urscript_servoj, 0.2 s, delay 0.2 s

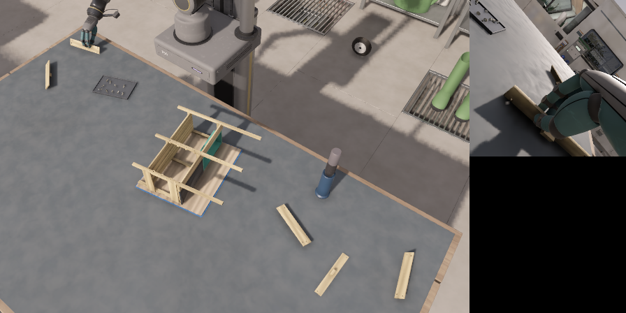R joints 82 74 -10 67 71 77 -141, 235 -435 23, 36 8 -93, 91 20 37, 0, tips 14 35 103, 18 47 104, 3 49 104. Torso joints 574. Base. Camera 996 879 1138, -48 -35 -81, -60 80 1
servoj([1.4332, 1.2934, -0.1672, 1.1684, 1.2321, 1.3480, -2.4630])
rq_move(254)
set_thumb([0.014, 0.035, 0.103])
set_index([0.018, 0.047, 0.104])
set_middle([0.003, 0.049, 0.104])
set_torso([0.574])
set_base([0.000, 0.000, 0.0000])

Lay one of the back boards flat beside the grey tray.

servoj([1.3730, 1.2308, -0.1994, 1.2397, 1.2107, 1.2622, -2.4460])
rq_move(255)
set_thumb([0.014, 0.041, 0.101])
set_index([0.018, 0.043, 0.103])
set_middle([0.003, 0.048, 0.104])
